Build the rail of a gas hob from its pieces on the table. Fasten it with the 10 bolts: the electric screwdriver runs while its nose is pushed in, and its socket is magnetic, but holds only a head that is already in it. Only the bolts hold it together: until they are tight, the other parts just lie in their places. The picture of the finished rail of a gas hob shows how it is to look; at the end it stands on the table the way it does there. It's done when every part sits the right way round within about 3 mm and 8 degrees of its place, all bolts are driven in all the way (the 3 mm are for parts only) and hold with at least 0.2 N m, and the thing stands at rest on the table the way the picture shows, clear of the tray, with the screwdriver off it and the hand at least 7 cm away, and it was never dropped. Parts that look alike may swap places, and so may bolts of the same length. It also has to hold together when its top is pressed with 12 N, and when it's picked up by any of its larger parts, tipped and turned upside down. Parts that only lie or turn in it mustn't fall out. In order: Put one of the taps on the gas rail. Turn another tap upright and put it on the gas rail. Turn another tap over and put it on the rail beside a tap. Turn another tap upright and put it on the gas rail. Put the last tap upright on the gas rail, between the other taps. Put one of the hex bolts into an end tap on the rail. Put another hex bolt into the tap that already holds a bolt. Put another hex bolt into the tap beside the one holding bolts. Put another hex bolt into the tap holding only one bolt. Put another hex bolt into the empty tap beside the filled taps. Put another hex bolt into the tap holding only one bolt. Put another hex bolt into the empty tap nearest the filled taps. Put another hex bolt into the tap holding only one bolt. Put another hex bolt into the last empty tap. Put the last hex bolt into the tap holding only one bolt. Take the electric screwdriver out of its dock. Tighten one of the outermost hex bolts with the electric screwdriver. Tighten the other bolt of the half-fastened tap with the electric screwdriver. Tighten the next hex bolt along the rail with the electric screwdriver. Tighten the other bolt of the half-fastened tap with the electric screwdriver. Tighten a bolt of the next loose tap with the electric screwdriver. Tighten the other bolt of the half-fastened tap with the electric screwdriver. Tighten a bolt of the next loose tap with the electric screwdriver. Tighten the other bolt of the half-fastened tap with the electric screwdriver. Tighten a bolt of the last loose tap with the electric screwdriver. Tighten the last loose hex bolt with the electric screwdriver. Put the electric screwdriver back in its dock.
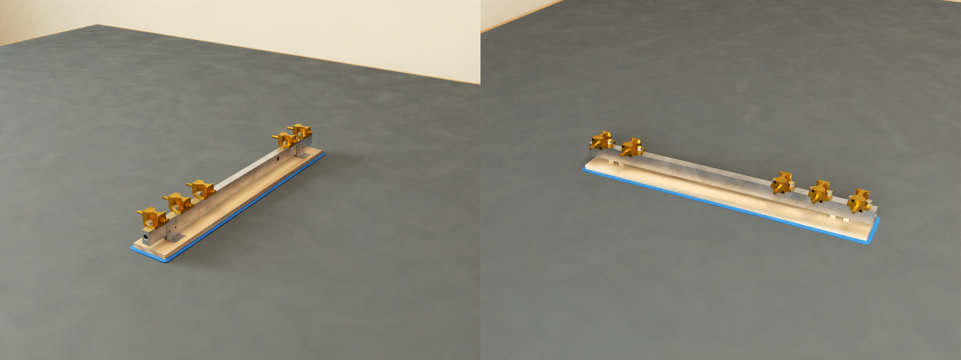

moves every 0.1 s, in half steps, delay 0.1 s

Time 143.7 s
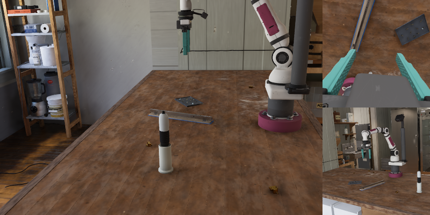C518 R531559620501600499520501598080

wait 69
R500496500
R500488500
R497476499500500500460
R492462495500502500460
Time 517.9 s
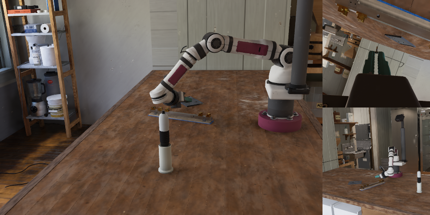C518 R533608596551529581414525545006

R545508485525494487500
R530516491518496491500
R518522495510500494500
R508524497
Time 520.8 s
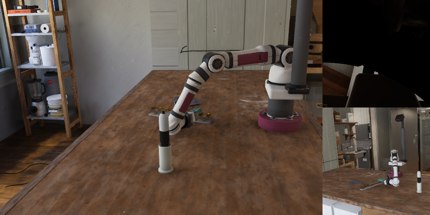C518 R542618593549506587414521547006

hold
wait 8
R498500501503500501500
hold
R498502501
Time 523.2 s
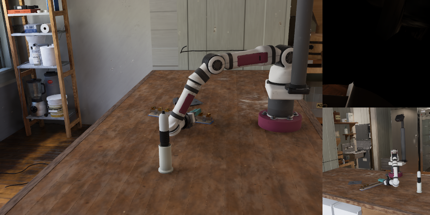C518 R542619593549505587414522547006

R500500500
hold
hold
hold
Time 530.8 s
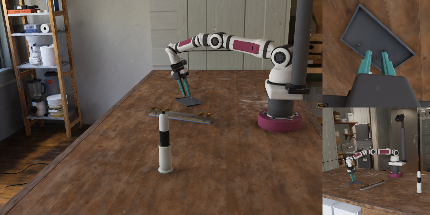C518 R535623668528596502420522555018

R502512525501498509500
R501510513
R500508507
R499506503501500502500
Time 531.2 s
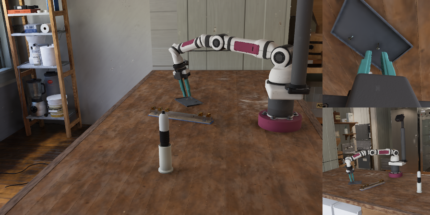C518 R535625672523597502418518555018

hold
hold
hold
hold
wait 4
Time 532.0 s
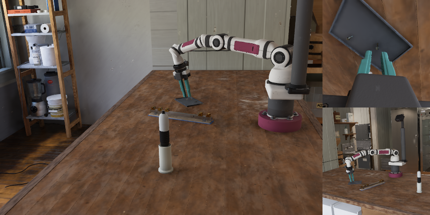C518 R535625673522597503418517555018

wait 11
R500500500500500500492
hold
hold
R502500499
R501504497
hold
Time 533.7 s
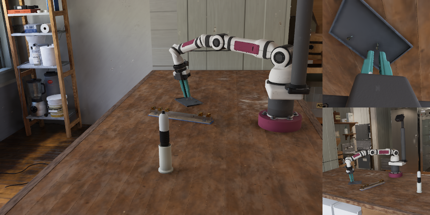C518 R535625672522597503418517555010

R502506499
R503506501
R500508500
R500510500
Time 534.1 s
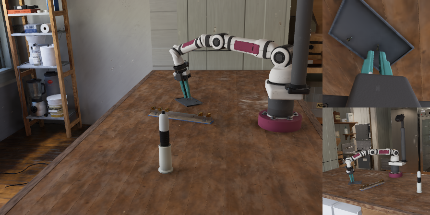C518 R536626672523597503418517555010

R499508498
R499506498
R498506501
hold
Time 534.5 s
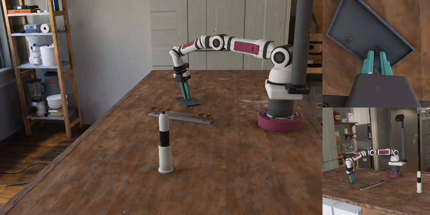C518 R536628672523597503418517555010

R500502500
R500502500
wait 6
R500502500500500500497
hold
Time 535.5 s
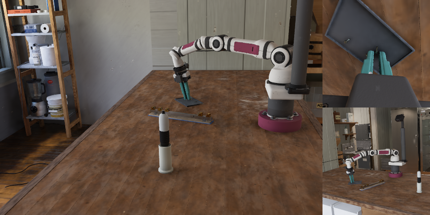C518 R535629672522597503418517555010

R502502499500500500497
hold
hold
R500502500500500500505
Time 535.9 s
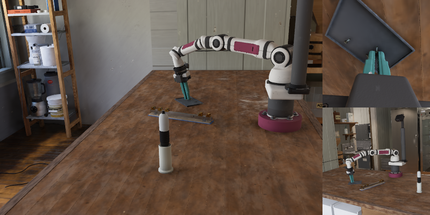C518 R535629672522597503418517555005

hold
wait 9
R498500501
R494496499
R493496500
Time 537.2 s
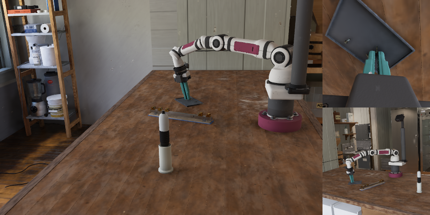C518 R535629672522597503418517555005

R494500499
R497506499
hold
hold
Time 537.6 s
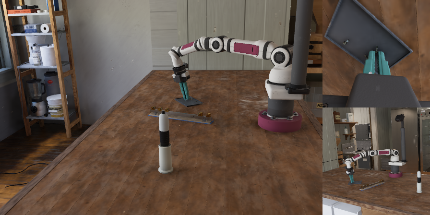C518 R534629672522597503418517555005

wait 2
R500502500500500500514
R500502500500500500506
hold
R498504501500500500495
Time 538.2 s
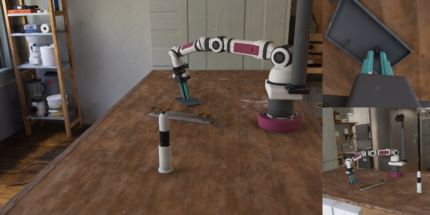C518 R534628672523597503418517555018

hold
hold
hold
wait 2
R498500501500500500503
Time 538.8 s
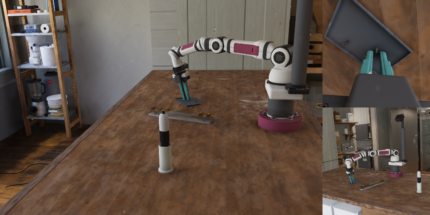C518 R534629672523597502418518555013

R498500501500500500503
R500502500500500500503
R500502500500500500503
R500502500500500500496
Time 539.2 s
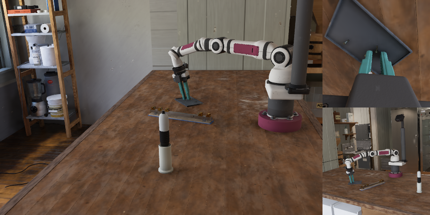C518 R534629672523597502418518555016

hold
hold
R500496500502500503500
R500490500502500506506
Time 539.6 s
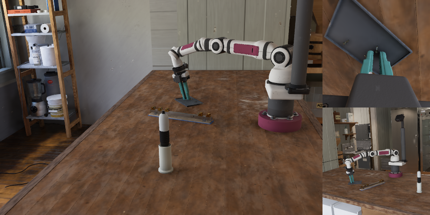C518 R534629672523597502418518555012

R501486502503498512500
R502488499505498516500
R501492497505500516500
R499496498504500514500
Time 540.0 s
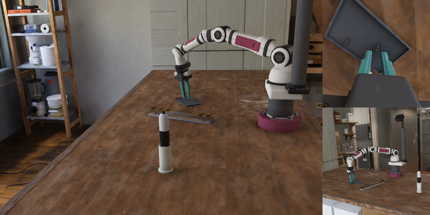C518 R534626672514599506416509554018

R500498500502500511500
R500498500501500509500
hold
R500498500500500504500
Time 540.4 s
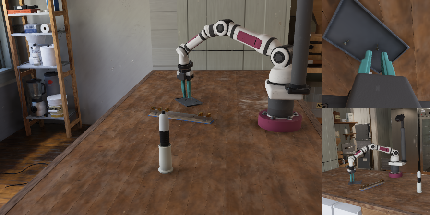C518 R534626672506600507416501555018

hold
hold
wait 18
R500500500500500500494
R500502500
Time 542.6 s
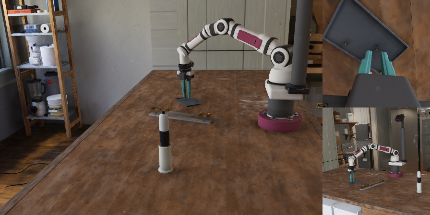C518 R534626672505600507416500555018

R497504499
R497504499
R500504500
R500506500
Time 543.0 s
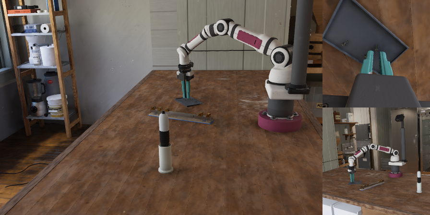C518 R534627672505600507416500555012

R500508500
R500508500
R501508502
R501508502
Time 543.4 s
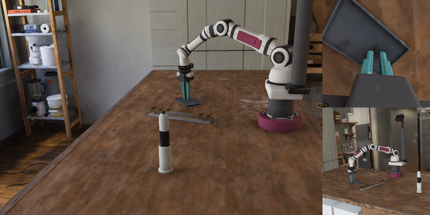C518 R534628672505600507416500555012

R500506500
R500504500
hold
R500502500
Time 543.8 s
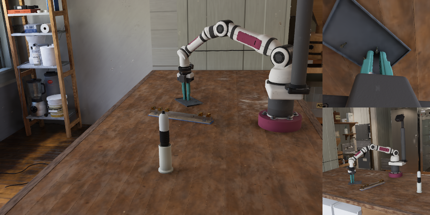C518 R534629672505600507416500555012

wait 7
R499500498
hold
R499500498
R500500500500500500497
R500500500500500500497
R500500500500500500497
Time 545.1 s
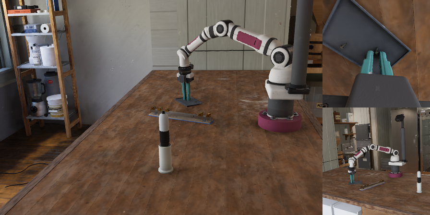C518 R534629671505600507416500555008

hold
hold
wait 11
R500492500
R500480500
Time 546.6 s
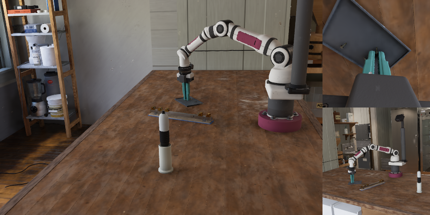C518 R534629671505600507416500555006

R497466495
R494456487501500497500
R491456463501502490500
R489462434500502481500
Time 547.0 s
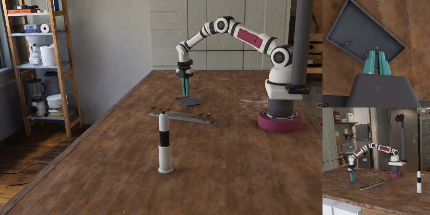C518 R533622670506599508416501555006

R491466411501504476500
R494468402505506471500
R499466401510506470500
R502464402514506470500
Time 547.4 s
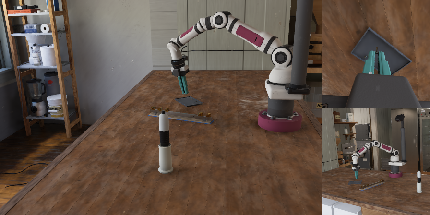C518 R531615652524597511419513558006

R507464403518506469500
R511462405524508471500
R514462410529506475500
R516464417531506478500
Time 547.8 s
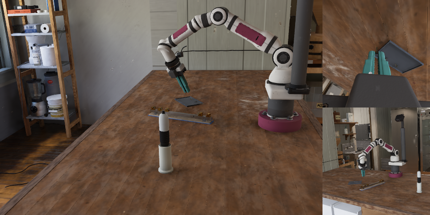C518 R533607632542587523425519564006

R518466424533504481500
R518468432534504483500
R517472437536502486500
R514478444536502489500
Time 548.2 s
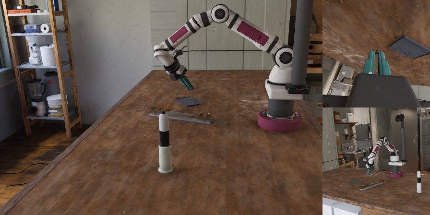C518 R536600617553574542429512569006

R514484448537500491500
R517490449538498492500
R517498452538496492500
R517506456536494494500
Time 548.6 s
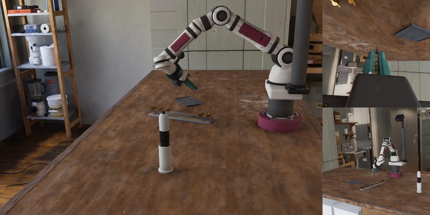C518 R539597606556556561428497569006

R516516459536494494500
R517524463536492494500
R518530465536490494500
R519532467535488495500
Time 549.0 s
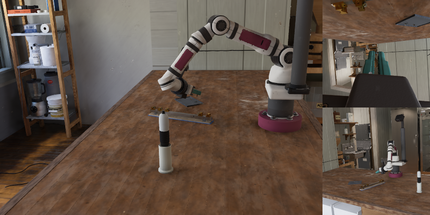C518 R543601598554535577424482562006

R518532469531488497500
R516530473528488499500
R513530480521490499500
R509532487513494499500
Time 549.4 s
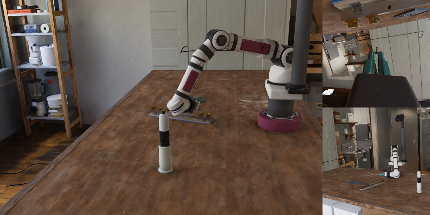C518 R546607591547516587418471549006

R504530495
R502526499500498500500
R500518500
R498512501
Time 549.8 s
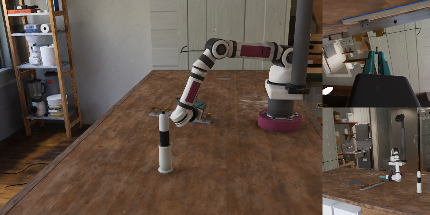C518 R547613590545511589417470546006

R498508501
hold
hold
hold
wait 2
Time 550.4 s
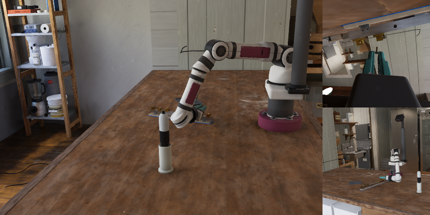C518 R547614590545512589417470546006

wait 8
R500502500
R500504500
R500506500
R499506503
R499508503
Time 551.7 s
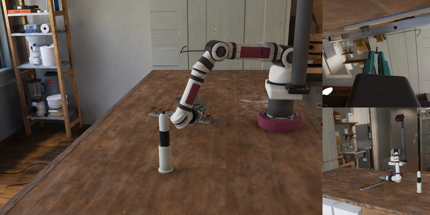C518 R547615590545512589417470546006

R500512500
R500512500
R500510500
R500508500
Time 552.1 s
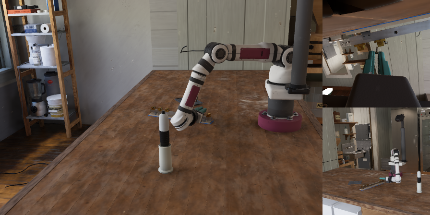C518 R547617591545512589417470546006

R500508500
R500506500
hold
hold
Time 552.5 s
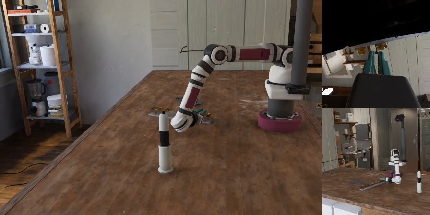C518 R547619591545512589417470546006

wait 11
R500500500497500499500
R500502500496500498500
R502504499
hold
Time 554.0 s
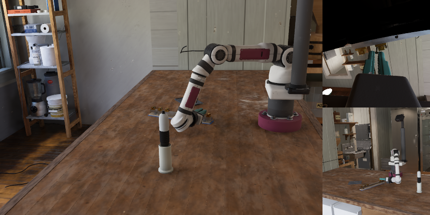C518 R547619591545513588416471547006

hold
hold
hold
hold
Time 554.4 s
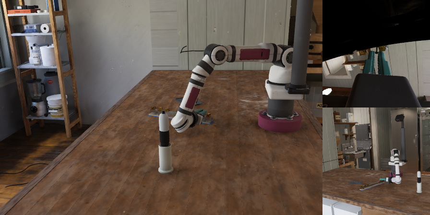C518 R547619591545513588416472547006

hold
R499500503
hold
hold
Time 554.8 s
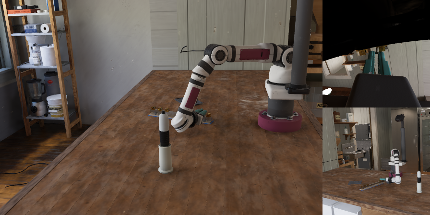C518 R547619591545513588416472547006

R500502500
hold
hold
hold
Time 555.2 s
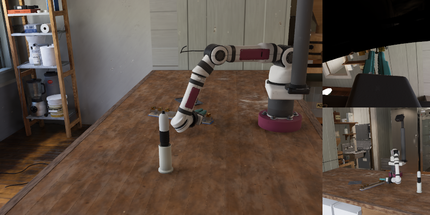C518 R547619591545513588416471547006

hold
hold
R502500499
R502496499
hold
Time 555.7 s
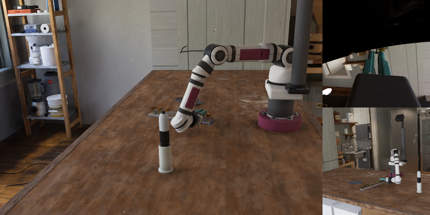C518 R547619591545513588416471547006

hold
hold
hold
hold
